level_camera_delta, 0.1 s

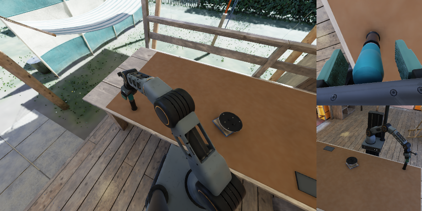R -198 554 474, -29 94 19, 58 1 82, 76. Base. Head 25 56. Camera 736, 0 83 56, 100 0 0

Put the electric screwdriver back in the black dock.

R500482500 B500500500
